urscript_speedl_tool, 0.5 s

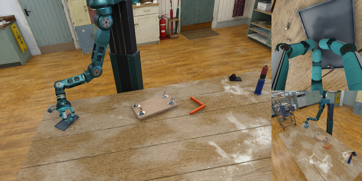R -565 842 941, 5 98 -20, -23 21 95, 11, tips 0 -13 152, 12 7 152, -12 7 152. Base. Camera 870, -6 56 82, 99 11 0

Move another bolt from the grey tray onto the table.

speedl(in_tool([0.001, -0.004, 0.020, 0.00, -0.01, -0.01]), a=5)
rq_move(243)
set_thumb([0.000, 0.007, 0.001])
set_index([-0.004, -0.004, 0.001])
set_middle([0.004, -0.004, 0.001])
set_base([0.000, 0.000, 0.000])
